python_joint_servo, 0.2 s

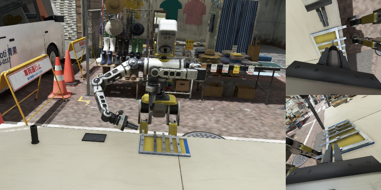R joints 41 58 -72 83 -30 57 -101, 409 -174 853, 3 94 -34, 99 -8 -15, 7. L joints 97 1 -88 85 -83 92 -35, 392 -81 1026, 0 -1 -100, -87 49 0, 30. Torso joints 431. Base. Camera 1835 -142 1608, -94 0 -34, -2 100 5
right.servo_j([0.724, 1.020, -1.261, 1.457, -0.523, 0.988, -1.759])
right.gripper.move(0.007)
left.servo_j([1.688, 0.012, -1.539, 1.487, -1.457, 1.607, -0.610])
left.gripper.move(0.030)
torso.move(0.431)
base.move(0.000, 0.000, 0.000)

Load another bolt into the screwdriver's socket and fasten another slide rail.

right.servo_j([0.814, 1.104, -1.339, 1.501, -0.613, 0.969, -1.470])
right.gripper.move(0.009)
left.servo_j([1.669, 0.062, -1.535, 1.572, -1.463, 1.612, -0.863])
left.gripper.move(0.000)
